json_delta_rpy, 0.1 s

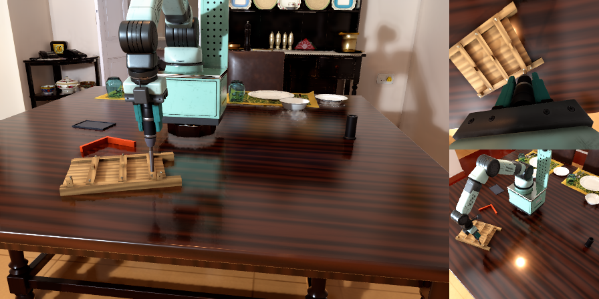R 541 10 170, -19 1 -98, -1 100 1, 34. Camera 1436 313 429, -94 -12 -33, -13 99 1

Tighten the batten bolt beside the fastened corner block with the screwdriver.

{"arm": {"position": {"x": 2.9, "y": -0.2, "z": -0.5}, "grip": 0.26}}
